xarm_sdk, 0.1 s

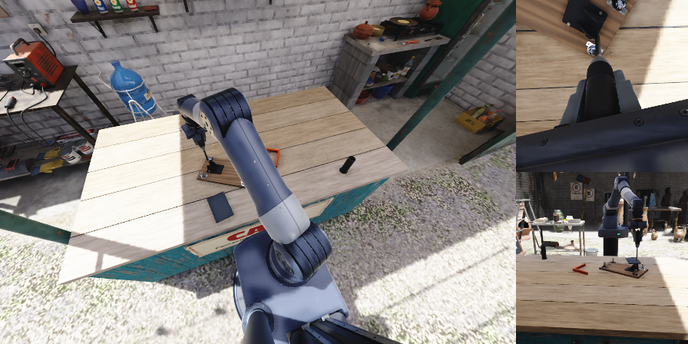R 674 214 994, 19 6 -98, -29 96 0, 32. Base. Camera 10 132 1604, 54 -18 -82, -31 -95 0
arm.set_servo_cartesian([674.2, 213.8, 994.5, 180.0, 11.5, -163.2])
arm.set_gripper_position(249)
base.move(0.0, 0.0, 0.0)

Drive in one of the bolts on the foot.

arm.set_servo_cartesian([651.3, 223.5, 987.6, 179.9, 11.3, -163.2])
arm.set_gripper_position(0)
